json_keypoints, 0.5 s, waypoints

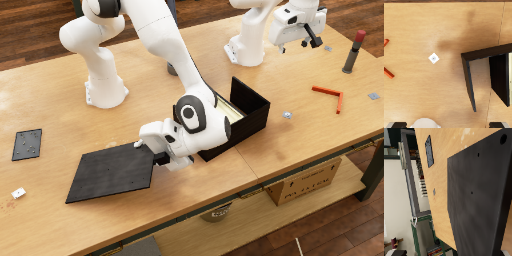R 562 -348 148, -42 -78 -47, 22 42 -88, 80. L 497 220 356, 0 1 -100, 0 -100 -1, 80. Camera 1279 -528 998, -64 30 -71, 43 91 0
{"right": {"points": [612.2, -255.3, 204.9, 551.2, -369.4, 192.0, 573.5, -327.6, 104.0]}, "left": {"points": [497.1, 219.2, 476.0, 497.2, 170.1, 355.7, 497.7, 270.1, 356.4]}}

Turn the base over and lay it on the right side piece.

{"right": {"points": [612.5, -255.5, 205.2, 555.9, -360.8, 174.4, 568.9, -336.8, 123.3]}, "left": {"points": [497.1, 219.4, 476.1, 497.2, 170.2, 355.8, 497.7, 270.2, 356.5]}}
